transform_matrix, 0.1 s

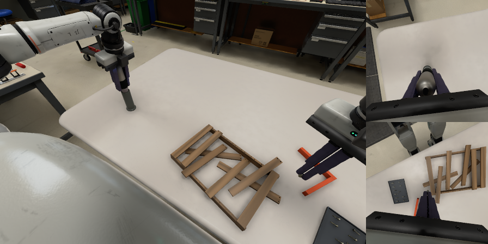R 408 -123 179, 0 0 -100, 54 84 0, 2. L 466 559 136, 4 22 -98, 100 -5 3, 36. Base. Head 32 48. Camera 137 42 510, 57 35 -74, 53 -85 0
right matrix: -0.844 0.537 -0.003 0.408 0.537 0.844 -0.002 -0.123 0.001 -0.003 -1.000 0.179; gripper: 0.002
left matrix: 0.038 0.999 0.038 0.466 0.976 -0.045 0.215 0.559 0.217 0.029 -0.976 0.136; gripper: 0.036
base: 0.000 0.000 0.000
head: 0.560 0.838

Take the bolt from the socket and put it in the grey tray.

right matrix: -0.844 0.537 -0.003 0.408 0.537 0.844 -0.001 -0.123 0.001 -0.003 -1.000 0.179; gripper: 0.000
left matrix: 0.038 0.999 0.036 0.464 0.978 -0.045 0.204 0.557 0.205 0.027 -0.978 0.134; gripper: 0.070
